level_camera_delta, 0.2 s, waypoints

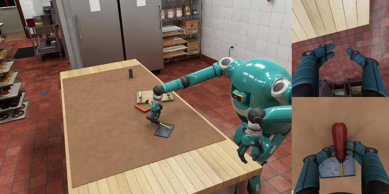R -7 859 1355, -18 98 7, 50 3 86, 24, tips 0 -21 145, 12 21 146, -12 21 146. L 431 776 831, 0 100 0, 100 0 6, 29, tips 0 24 145, 12 -22 146, -12 -23 146. Base. Camera 1669, -3 45 89, 100 7 0

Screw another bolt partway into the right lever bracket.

R494499505500500500484t500522491i500482493m500483494 L500500500500500500500t500500500i500499500m500500500
